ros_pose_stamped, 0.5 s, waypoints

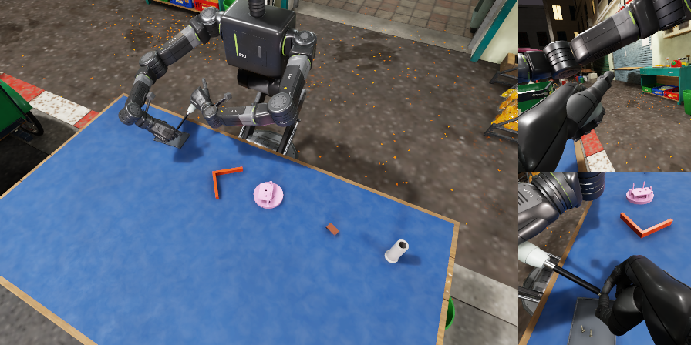R 470 -182 87, -60 -10 -80, 10 97 -20, 0, tips 18 39 106, 19 51 108, 7 45 63, -10 43 56, -22 42 51. L 263 -157 143, -67 -38 -64, 8 82 -56, 0, tips 67 -95 80, 21 -45 85, 5 -37 77, -11 -34 72, -29 -45 74. Base. Camera 1132 586 1065, -52 -28 -81, -46 89 -1
right_pose: {position: {x: 0.4701, y: -0.1815, z: 0.0868}, orientation: {x: -0.080, y: -0.944, z: 0.078, w: 0.310}}
right_gripper: {position: 0.0000}
right_thumb: {thumb_x: 0.0178, thumb_y: 0.0386, thumb_z: 0.1063}
right_index: {index_x: 0.0192, index_y: 0.0511, index_z: 0.1081}
right_middle: {middle_x: 0.0066, middle_y: 0.0449, middle_z: 0.0630}
right_ring: {ring_x: -0.0101, ring_y: 0.0428, ring_z: 0.0561}
right_little: {little_x: -0.0217, little_y: 0.0417, little_z: 0.0512}
left_pose: {position: {x: 0.2626, y: -0.1566, z: 0.1434}, orientation: {x: -0.141, y: -0.895, z: 0.263, w: 0.332}}
left_gripper: {position: 0.0000}
left_thumb: {thumb_x: 0.0670, thumb_y: -0.0949, thumb_z: 0.0795}
left_index: {index_x: 0.0214, index_y: -0.0454, index_z: 0.0852}
left_middle: {middle_x: 0.0053, middle_y: -0.0365, middle_z: 0.0768}
left_ring: {ring_x: -0.0109, ring_y: -0.0338, ring_z: 0.0725}
left_little: {little_x: -0.0288, little_y: -0.0449, little_z: 0.0742}
base: {forward: 0.0000, left: 0.0000, turn_left: 0.000}

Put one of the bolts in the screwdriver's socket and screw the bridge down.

right_pose: {position: {x: 0.4696, y: -0.1815, z: 0.0870}, orientation: {x: -0.080, y: -0.944, z: 0.079, w: 0.309}}
right_thumb: {thumb_x: 0.0188, thumb_y: 0.0442, thumb_z: 0.1038}
right_index: {index_x: 0.0202, index_y: 0.0454, index_z: 0.1046}
right_middle: {middle_x: 0.0066, middle_y: 0.0442, middle_z: 0.0635}
right_ring: {ring_x: -0.0102, ring_y: 0.0431, ring_z: 0.0559}
right_little: {little_x: -0.0212, little_y: 0.0413, little_z: 0.0515}
left_pose: {position: {x: 0.2628, y: -0.1643, z: 0.1463}, orientation: {x: -0.132, y: -0.878, z: 0.324, w: 0.326}}
left_thumb: {thumb_x: 0.0648, thumb_y: -0.0958, thumb_z: 0.0801}
left_index: {index_x: 0.0214, index_y: -0.0449, index_z: 0.0806}
left_middle: {middle_x: 0.0052, middle_y: -0.0371, middle_z: 0.0715}
left_ring: {ring_x: -0.0111, ring_y: -0.0346, ring_z: 0.0684}
left_little: {little_x: -0.0288, little_y: -0.0446, little_z: 0.0725}
base: {forward: 0.0001, left: 0.0000, turn_left: 0.000}
